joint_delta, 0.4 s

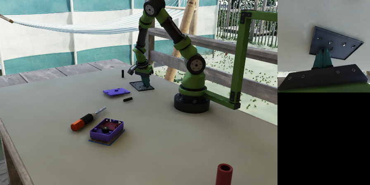R joints 34 34 -46 127 3 33 69, 25 -336 19, -30 -9 -95, 30 -96 0, 5. Camera 923 906 548, -53 -77 -35, -83 56 1

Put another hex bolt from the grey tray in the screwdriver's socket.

R493493492502494506500498
